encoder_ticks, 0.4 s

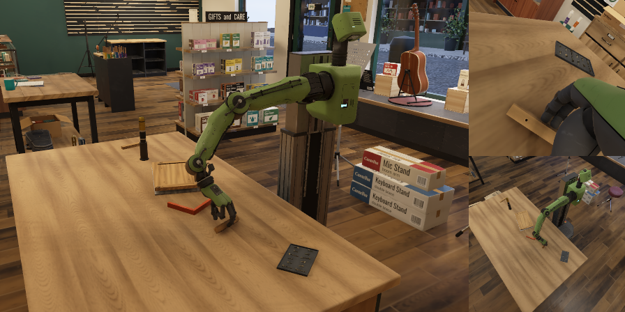R joints -57 83 49 57 64, 220 -651 25, 0 3 -100, 92 40 1, 51, tips 15 15 125, 24 80 125, 6 82 126, -10 40 66. Torso joints 662. Base. Camera 1382 -1263 750, -82 46 -34, 49 87 1
1396,2988,2603,2696,2780,51,15,15,125,24,80,125,6,82,126,-10,40,66,662,0,0,2048

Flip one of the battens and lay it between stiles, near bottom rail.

1394,2996,2620,2676,2786,49,15,15,125,24,79,126,6,79,126,-10,40,66,660,0,0,2048
